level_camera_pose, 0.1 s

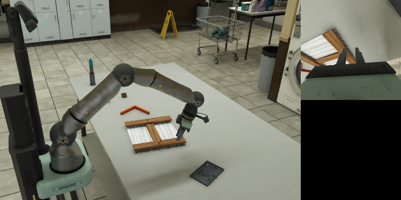R 145 823 1217, -31 95 3, -8 0 -100, 27. Base. Camera 919, 0 45 89, 100 0 0
R536706554469595503492500400027 B500500500

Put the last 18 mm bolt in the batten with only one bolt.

R543706545460590515466500406031
